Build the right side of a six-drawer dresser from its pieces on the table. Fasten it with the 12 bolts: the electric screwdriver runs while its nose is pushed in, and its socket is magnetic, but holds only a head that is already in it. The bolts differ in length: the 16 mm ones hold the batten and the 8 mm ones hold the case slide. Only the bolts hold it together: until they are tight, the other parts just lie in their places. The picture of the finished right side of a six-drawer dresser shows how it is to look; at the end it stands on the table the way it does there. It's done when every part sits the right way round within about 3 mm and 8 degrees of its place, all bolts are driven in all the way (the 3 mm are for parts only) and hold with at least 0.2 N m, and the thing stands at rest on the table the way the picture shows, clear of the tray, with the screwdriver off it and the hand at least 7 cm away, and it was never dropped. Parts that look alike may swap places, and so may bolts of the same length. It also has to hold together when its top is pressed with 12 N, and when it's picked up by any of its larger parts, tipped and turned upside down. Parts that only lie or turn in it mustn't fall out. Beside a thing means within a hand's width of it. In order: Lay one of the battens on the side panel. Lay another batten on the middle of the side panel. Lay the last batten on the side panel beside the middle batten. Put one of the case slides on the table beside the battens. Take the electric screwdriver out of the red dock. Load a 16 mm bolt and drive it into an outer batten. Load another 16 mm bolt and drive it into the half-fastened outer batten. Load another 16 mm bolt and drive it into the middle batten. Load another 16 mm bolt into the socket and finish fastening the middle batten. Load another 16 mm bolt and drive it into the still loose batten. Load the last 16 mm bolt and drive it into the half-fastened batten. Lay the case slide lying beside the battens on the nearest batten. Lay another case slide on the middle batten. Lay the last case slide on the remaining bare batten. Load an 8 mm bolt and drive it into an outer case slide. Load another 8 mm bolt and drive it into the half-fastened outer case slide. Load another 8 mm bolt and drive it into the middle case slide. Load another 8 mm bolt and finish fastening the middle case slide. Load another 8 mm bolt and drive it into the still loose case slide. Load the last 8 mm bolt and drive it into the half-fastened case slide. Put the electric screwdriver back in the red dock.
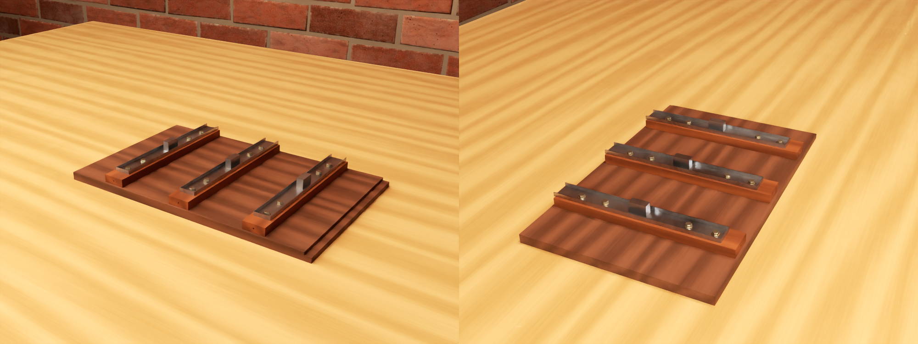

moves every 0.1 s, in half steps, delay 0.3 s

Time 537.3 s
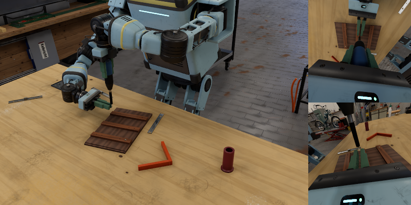C530 R447683564591514460460500409008e410657660 L450645562500600500549500587035e517601526

R443512573516502524500 L467524462500510500500
R445514579518502526500 L457532449500512500500e484504512
R443516581520502526500 L451536439498514500500
R443516581520502526500 L453538439498512500500
R443514581518502526500 L459540447500512502500
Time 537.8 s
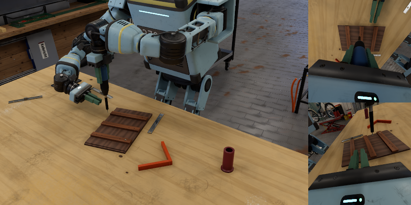C530 R432686582585535461457504410008e400648676 L443651554500600501555499583035e514603527

R443512583518502528500 L469536462500508502500
R441510581518504528500 L482532478498504500500
R441510581518504526500 L492524490498502500500
R441512585520504526500 L498516496
R441514585518504528500 L500508498
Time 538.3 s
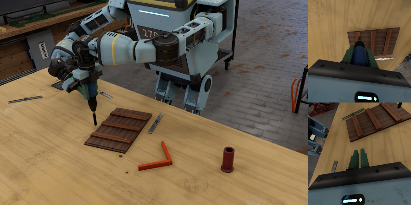C530 R416690605571562467453508412008e394634694 L433661542500600500562500578035e509607532

R441514583518504528500 L500502500
R439512583518506528500 L500500500
R439510581516506528500
R439508581516506528500
R443508581516506528500
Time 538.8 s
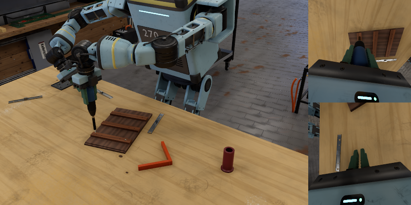C530 R400694628551583477446510416008e394619709 L432664542500600500563500578035e509608532

R445508583516506528500
R445506581516506528500
R443506583516508528500
R441506583514508528500
R441510579514506528500
